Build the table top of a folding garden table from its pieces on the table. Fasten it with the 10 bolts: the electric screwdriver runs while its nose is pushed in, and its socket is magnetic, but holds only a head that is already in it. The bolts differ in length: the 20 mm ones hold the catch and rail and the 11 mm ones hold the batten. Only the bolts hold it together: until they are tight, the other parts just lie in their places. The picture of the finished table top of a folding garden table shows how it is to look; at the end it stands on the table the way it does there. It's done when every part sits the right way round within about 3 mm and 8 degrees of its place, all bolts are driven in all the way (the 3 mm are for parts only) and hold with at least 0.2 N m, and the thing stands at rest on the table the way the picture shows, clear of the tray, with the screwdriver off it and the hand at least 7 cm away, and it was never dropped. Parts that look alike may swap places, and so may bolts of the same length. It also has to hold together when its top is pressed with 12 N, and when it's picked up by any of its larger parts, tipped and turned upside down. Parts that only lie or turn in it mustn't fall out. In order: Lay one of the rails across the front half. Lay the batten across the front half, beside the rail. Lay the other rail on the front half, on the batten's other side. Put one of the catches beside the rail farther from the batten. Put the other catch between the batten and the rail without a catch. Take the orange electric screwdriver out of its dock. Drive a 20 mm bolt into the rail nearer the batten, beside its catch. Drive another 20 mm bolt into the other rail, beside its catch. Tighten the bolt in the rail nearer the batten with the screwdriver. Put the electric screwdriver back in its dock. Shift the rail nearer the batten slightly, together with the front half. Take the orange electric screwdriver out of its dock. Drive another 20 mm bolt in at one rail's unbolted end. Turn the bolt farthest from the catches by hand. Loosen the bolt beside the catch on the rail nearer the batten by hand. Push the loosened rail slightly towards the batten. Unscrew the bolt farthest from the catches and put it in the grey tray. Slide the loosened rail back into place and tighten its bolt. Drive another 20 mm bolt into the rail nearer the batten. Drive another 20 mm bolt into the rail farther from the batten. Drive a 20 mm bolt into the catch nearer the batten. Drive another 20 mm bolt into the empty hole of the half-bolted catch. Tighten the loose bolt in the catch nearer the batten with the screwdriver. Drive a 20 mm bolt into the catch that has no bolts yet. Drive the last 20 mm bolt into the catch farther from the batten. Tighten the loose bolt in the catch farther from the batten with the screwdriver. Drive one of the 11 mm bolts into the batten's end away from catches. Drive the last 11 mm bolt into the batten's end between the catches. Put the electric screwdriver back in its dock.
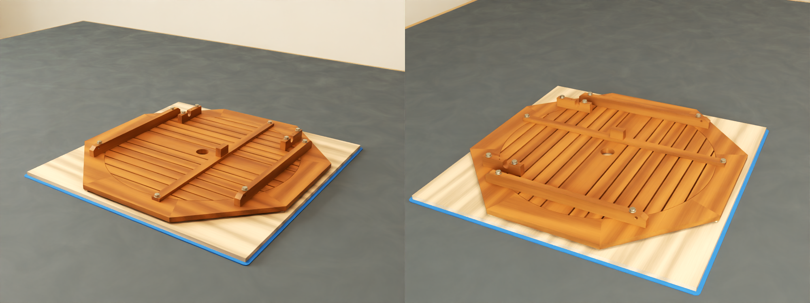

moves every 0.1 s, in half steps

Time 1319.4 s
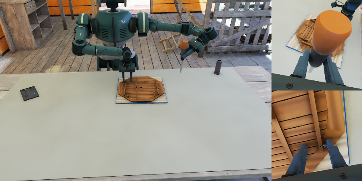C535 R482698569500600500400500499040e411628557 L571641551422561484479498598029e593624632

hold
hold
hold
R506498494
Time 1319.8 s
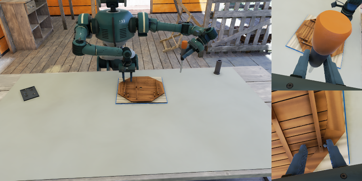C535 R483698569500600500400500499040e411628557 L571641551422561484479498598029e593624632

R507498488
R507498484
hold
hold
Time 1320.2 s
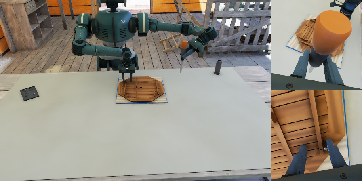C535 R482698567500600500400500499041e410628557 L571641551422561484479498598029e593624632

hold
hold
hold
hold
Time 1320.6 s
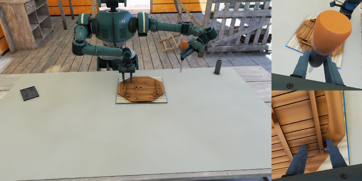C535 R483698567500600500400500499041e410628557 L571641551422561484479498598029e593624632

hold
hold
R502498498
R496498498
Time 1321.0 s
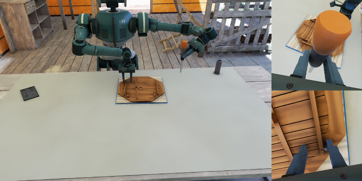C535 R482698567500600500400500499040e410628557 L572641551422561484479498598029e593624632

R494500498
hold
R498500506
R499500512
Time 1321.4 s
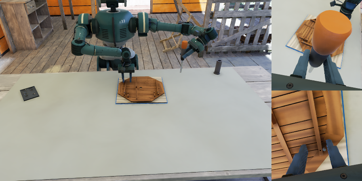C535 R482698567501600500400501499039e409628557 L572641551422561484479498598029e593624632

R499500516
R499500518
R499500512
R500500506
